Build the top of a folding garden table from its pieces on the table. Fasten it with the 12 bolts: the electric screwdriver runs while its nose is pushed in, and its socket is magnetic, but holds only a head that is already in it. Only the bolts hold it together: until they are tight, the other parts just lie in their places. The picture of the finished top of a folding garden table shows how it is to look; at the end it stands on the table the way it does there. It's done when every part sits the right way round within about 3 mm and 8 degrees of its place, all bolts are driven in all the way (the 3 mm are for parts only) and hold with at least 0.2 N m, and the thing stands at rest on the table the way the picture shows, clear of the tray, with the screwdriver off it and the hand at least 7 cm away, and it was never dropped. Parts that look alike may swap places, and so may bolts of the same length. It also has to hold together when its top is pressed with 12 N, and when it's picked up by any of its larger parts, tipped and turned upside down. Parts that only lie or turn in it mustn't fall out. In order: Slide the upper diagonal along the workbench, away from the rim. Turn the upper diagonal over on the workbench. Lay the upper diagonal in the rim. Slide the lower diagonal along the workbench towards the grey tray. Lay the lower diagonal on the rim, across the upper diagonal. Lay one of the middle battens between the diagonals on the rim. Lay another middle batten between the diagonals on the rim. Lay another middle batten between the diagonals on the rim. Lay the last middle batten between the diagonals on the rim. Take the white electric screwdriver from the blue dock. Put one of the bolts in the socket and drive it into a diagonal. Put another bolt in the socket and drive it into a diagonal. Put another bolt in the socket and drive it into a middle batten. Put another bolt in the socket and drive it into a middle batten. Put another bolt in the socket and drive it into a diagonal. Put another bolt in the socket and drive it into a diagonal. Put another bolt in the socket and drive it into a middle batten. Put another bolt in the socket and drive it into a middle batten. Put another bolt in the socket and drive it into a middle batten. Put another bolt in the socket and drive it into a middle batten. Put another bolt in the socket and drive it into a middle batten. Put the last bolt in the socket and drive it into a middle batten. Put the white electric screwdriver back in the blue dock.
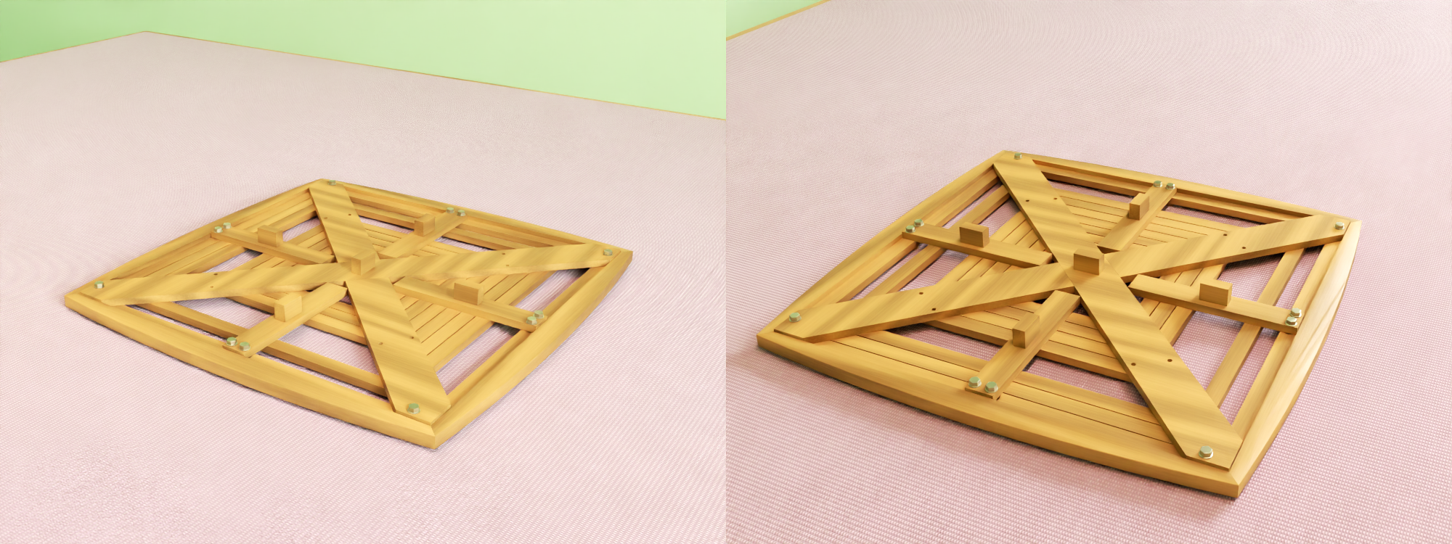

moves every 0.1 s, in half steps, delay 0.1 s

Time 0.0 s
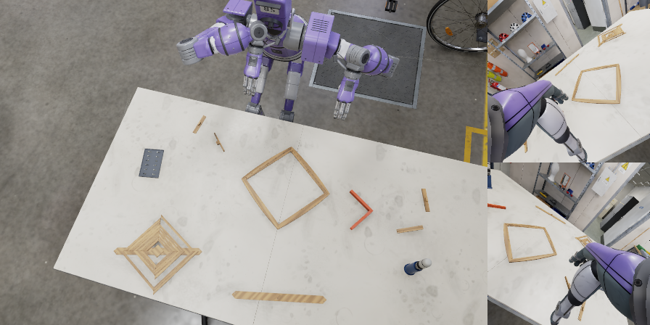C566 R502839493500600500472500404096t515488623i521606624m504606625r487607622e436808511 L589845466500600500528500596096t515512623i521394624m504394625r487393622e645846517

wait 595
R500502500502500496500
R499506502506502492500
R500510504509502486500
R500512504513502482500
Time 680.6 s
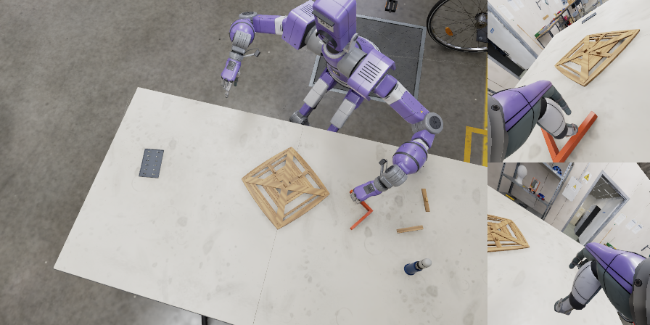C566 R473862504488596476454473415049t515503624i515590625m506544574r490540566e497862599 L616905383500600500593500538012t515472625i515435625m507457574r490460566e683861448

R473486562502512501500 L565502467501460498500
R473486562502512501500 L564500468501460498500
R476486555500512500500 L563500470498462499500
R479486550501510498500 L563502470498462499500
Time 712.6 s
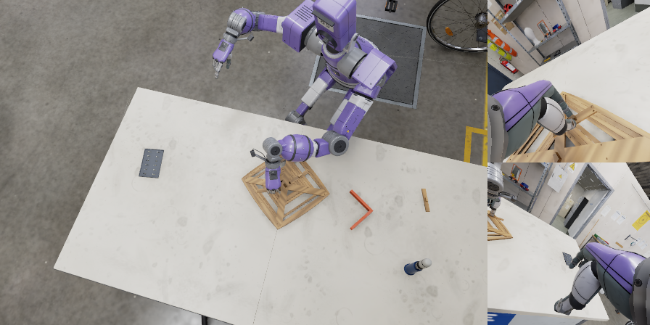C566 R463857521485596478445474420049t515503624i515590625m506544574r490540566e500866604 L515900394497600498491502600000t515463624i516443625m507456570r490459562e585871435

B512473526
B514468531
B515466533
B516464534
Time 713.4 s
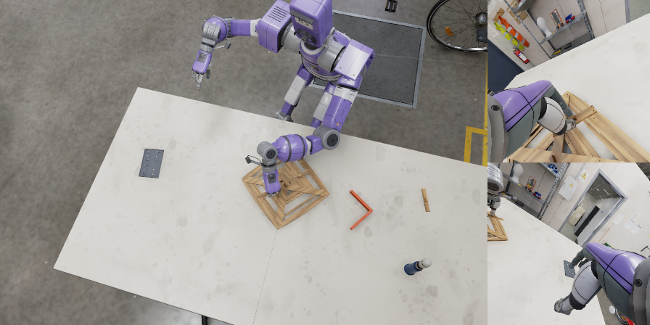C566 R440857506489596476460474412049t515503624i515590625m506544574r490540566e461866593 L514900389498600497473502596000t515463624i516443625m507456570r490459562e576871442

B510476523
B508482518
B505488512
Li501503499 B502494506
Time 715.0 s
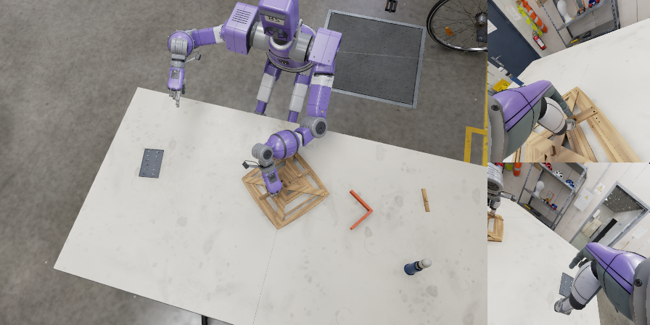C566 R416857485495596474483474405049t515503624i515590625m506544574r490540566e416866575 L515900390499600497451502587000t515463624i517443625m507456570r490459562e563871457

B504472526
B503477521
B503482516
B502488511
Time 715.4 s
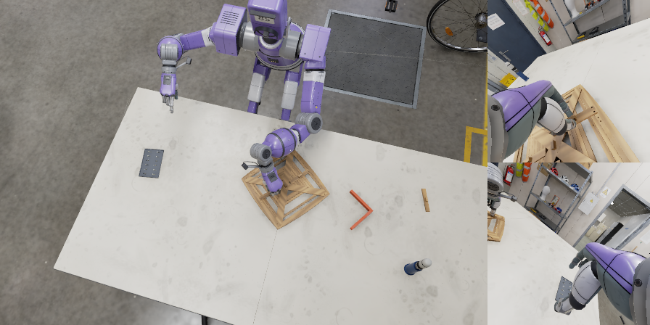C566 R410857479497596474489474404049t515503624i515590625m506544574r490540566e405866569 L516900391499600497445502583000t515463624i517443625m507456570r490459562e559871461

B501494505
hold
hold
hold
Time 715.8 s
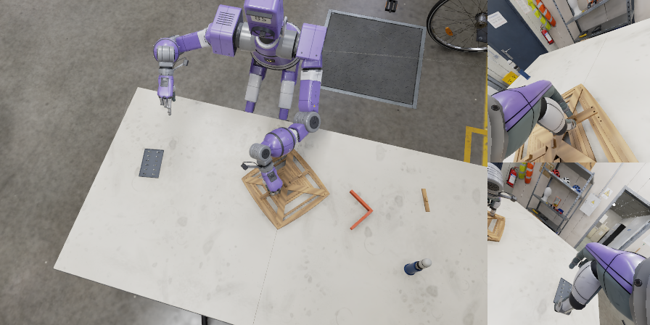C566 R409857478498596474491474404049t515503624i515590625m506544574r490540566e403866568 L516900391499600497444502583000t515463624i517443625m507456570r490459562e558871461

hold
hold
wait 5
Lt501497500
hold
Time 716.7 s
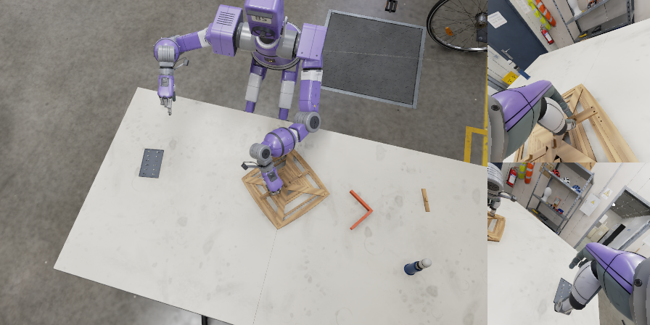C566 R409857478498596474491474404049t515503624i515590625m506544574r490540566e403866568 L516900391499600497444502583000t515463624i517443625m507456570r490459562e559871461

hold
R501500498
R515506487500498500500 L500504500
R532514471500496500500 L501510498
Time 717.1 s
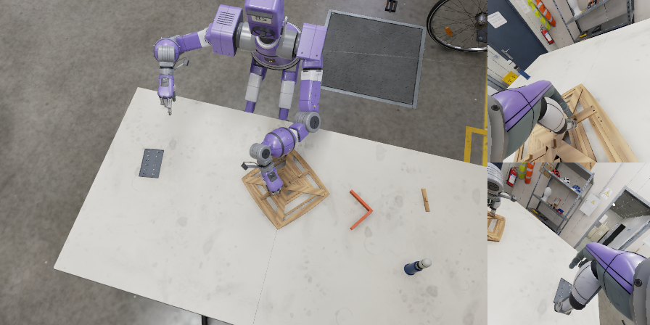C566 R409857478498596474491474404049t515503624i515590625m506544574r490540566e403866568 L516900391499600497444502583000t516463625i517443625m507456570r490459562e559871461

R550522451500494500500 L503516499500498500500
R566530436500494500500 L503518499
R573538431500492500500e481474451 L503520499
R573540431498492499500 L503520499
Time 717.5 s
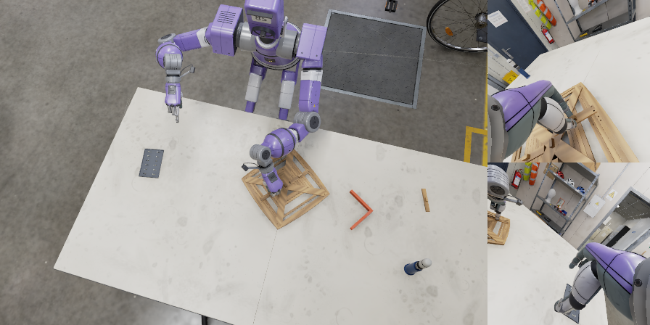C566 R421862467498597475495475403049t515503624i515590625m506544574r490540566e399859562 L517903391499600497443502582000t516463625i517443625m507456570r490459562e559872462

R575540427498492499500 L503518499
R576534428498492499500 L501514498500498500500i500502500
R581532428498490499500
R579530431498492499500 Li500503499
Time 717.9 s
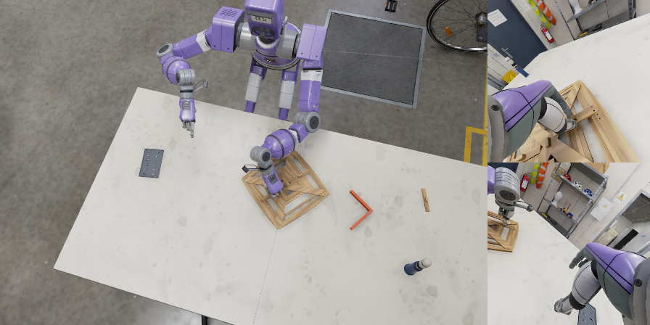C566 R434870454500597475499475403049t515503624i515590625m506544574r490540566e401864547 L517906391499600497443502582000t516463625i517443625m507456570r490459562e559873463

R577532431498492499500 Lt500497499i500504499
R575532431498492499500
R564528440497492501500
R546518455
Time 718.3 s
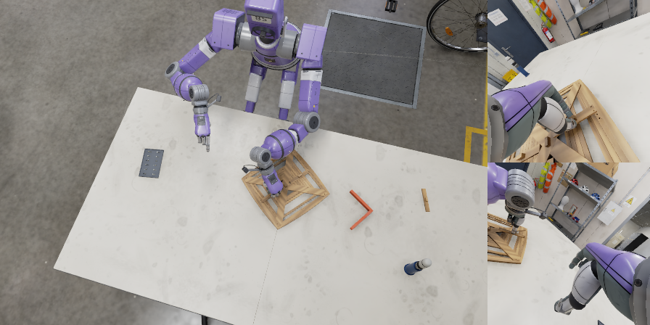C566 R450876440502597474505474403049t515503624i515590625m506544574r490540566e411873529 L517906391499600497442502582000t516463624i516443625m507457569r490459562e558873463

R525510474500498500500
hold
hold
hold
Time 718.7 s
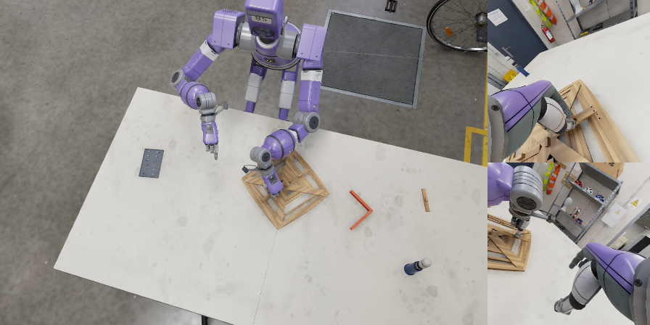C566 R456879433502597474507474404049t515503624i515590625m506544574r490540566e416876522 L517906391499600497442502582000t516463624i516443625m507457569r490459562e558873463

hold
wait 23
Lt500497499
hold
hold
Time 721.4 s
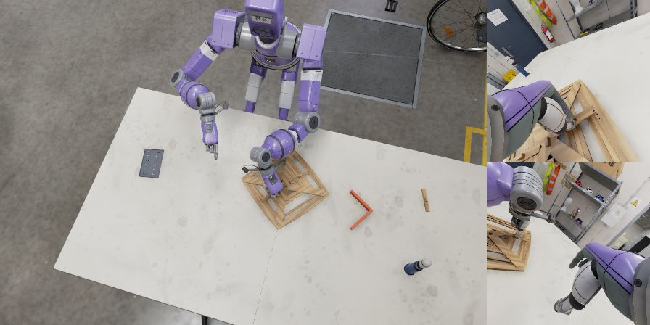C566 R456879433502597474507474404049t515503624i515590625m506544574r490540566e415876522 L517906391499600497442502582000t515463624i516443625m507457569r490459562e558873463

hold
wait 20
Lt499496499
L499504502498502499500
L498508504497504501500
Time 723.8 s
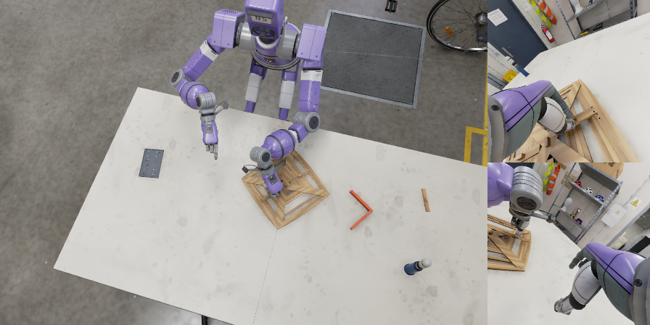C566 R456879433502597474507474404049t515503624i515590625m506544574r490540566e415876522 L517906391499600497442502582000t515463624i516443625m507457569r490459562e558873463

L498510504496504503500t501497499
L499510502496504503500i501504499
L499510502496504503500
L499510502496504503500
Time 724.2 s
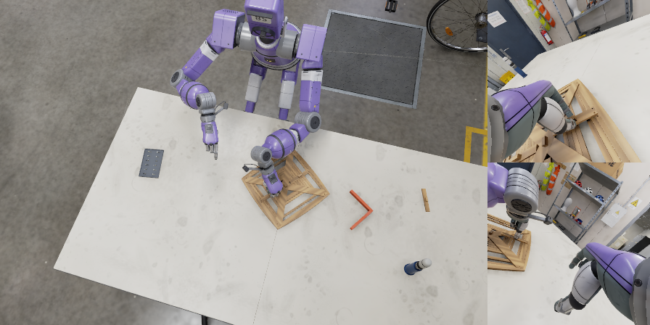C566 R456879433502597474507474404049t515503624i515590625m506544574r490540566e415876522 L517909391497600494445504584000t515463624i516444625m507457569r490459562e560876464

L499508502498504504500
L499506502499502502500
Li500503499
hold
